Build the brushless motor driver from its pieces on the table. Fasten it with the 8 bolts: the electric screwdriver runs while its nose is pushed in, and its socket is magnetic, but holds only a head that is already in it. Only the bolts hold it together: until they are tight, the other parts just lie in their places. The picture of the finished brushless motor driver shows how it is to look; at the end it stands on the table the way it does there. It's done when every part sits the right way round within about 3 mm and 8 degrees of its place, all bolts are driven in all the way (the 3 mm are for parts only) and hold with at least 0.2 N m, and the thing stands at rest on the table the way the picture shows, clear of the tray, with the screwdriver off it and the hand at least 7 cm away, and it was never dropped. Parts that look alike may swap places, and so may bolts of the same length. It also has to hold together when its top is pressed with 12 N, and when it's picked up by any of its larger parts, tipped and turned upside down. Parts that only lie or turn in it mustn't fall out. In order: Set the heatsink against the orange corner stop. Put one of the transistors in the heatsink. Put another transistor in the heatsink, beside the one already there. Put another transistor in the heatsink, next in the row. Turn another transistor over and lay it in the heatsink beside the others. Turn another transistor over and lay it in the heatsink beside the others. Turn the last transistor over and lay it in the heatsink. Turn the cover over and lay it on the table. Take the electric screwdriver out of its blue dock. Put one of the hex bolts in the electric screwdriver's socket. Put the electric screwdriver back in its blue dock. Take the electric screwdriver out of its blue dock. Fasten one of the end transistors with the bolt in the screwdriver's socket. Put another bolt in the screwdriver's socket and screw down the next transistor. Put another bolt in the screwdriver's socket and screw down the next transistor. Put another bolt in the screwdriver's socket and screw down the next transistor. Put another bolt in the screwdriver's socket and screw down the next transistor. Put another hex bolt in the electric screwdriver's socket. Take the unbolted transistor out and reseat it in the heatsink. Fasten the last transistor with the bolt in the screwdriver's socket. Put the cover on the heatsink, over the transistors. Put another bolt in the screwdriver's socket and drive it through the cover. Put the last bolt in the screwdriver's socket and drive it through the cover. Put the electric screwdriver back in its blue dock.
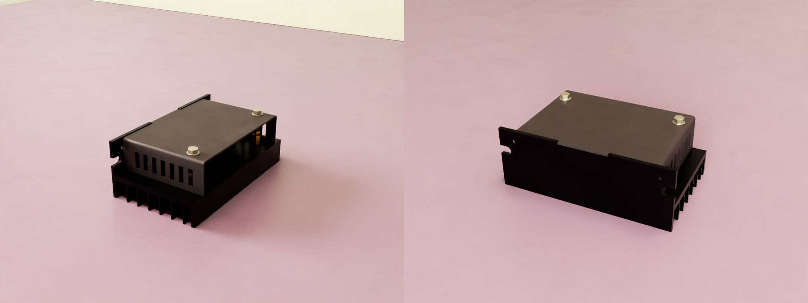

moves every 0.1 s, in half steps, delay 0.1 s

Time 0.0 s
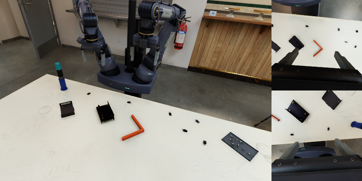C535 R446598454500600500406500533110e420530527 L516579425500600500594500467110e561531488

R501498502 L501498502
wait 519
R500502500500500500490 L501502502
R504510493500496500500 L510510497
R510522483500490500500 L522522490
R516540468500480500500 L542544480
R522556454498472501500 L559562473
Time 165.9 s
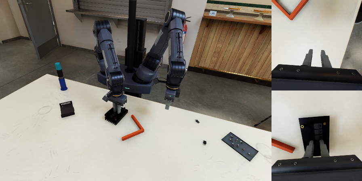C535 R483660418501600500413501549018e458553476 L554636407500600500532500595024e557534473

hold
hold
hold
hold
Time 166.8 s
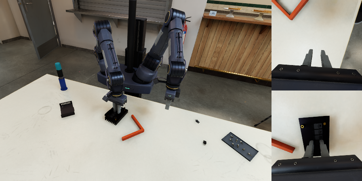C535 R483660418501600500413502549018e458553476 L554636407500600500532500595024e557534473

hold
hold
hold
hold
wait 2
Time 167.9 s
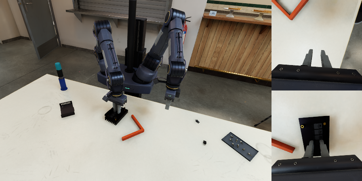C535 R483660418501600500413502549018e458553476 L554636407500600500532500595024e557534473

hold
hold
hold
hold
hold
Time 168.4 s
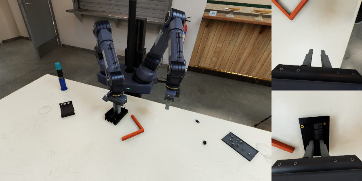C535 R483660418501600500413502549018e458553476 L554636407500600500532500595024e557534473

hold
hold
hold
hold
hold
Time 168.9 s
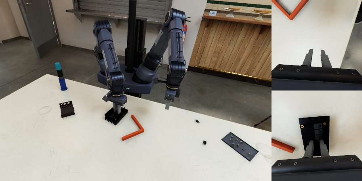C535 R483660418501600500413502549018e458553476 L554636407500600500532500595024e557534473

hold
hold
hold
hold
hold
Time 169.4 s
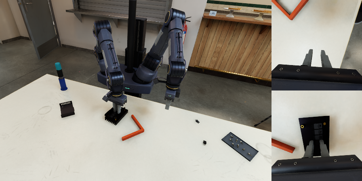C535 R483660418501600500413502549018e458553476 L554636407500600500532500595024e557534473

hold
hold
hold
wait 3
R499504502500500500514
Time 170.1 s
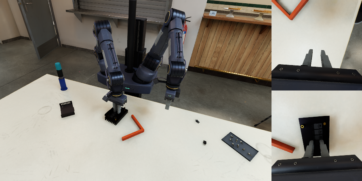C535 R483660418501600500413502549018e458553476 L554636407500600500532500595024e557534473

R499504502500500500504
R499502502 L505500503500502500500
R499498502 L518504503500506500500
R499488504 L538510504500512500500
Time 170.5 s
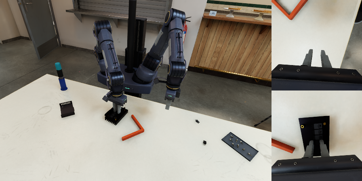C535 R483660418501600500413501549020e458553476 L555637407500600500533500594024e557534473

R499470504499500498500 L564516505500520500500
R497454503499500496506 L583520506500526500500
R491448505498500492500 L593522507499530498500
R482448511493498483500 L600524507498532499500
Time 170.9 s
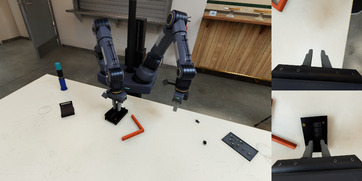C535 R482653418503600499413503549022e456551478 L569640408500600500547500588024e560535471

R472452518489494468500 L599524505498532501500
R463460523486494456500 L598526508500532500500
R457466525483494453500 L600526509499534498500
R458468527481494454500 L594526509499532498500
